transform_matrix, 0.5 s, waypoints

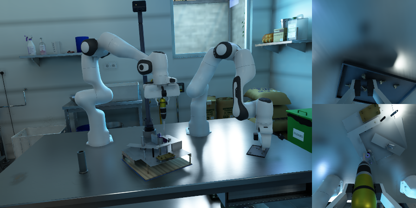R 364 68 315, 2 1 -100, 0 -100 -1, 34. L 440 632 20, -1 0 -100, 93 -37 -1, 11. Camera 1630 -83 572, -98 9 -20, 10 99 -6
right matrix: 1.000 -0.001 0.019 0.364 -0.002 -1.000 0.014 0.068 0.019 -0.014 -1.000 0.315; gripper: 0.034
left matrix: 0.372 0.928 -0.005 0.440 0.928 -0.372 0.001 0.632 -0.001 -0.005 -1.000 0.020; gripper: 0.011

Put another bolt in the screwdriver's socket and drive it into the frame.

right matrix: 1.000 0.000 0.018 0.363 -0.001 -1.000 0.011 0.068 0.018 -0.011 -1.000 0.313; gripper: 0.024
left matrix: 0.299 0.954 -0.005 0.441 0.954 -0.299 0.000 0.632 -0.001 -0.005 -1.000 0.018
